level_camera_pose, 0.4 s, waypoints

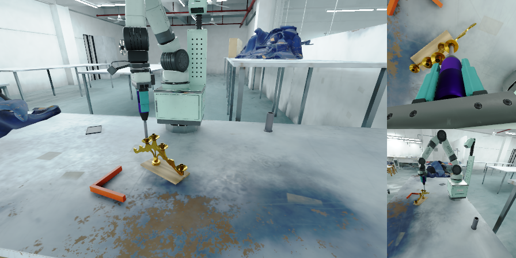R -182 172 661, 0 100 0, -45 0 89, 36. Camera 401, 0 36 93, 100 0 0
R455543415500600500455500589036

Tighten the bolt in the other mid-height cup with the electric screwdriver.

R455535415500600500451500587026
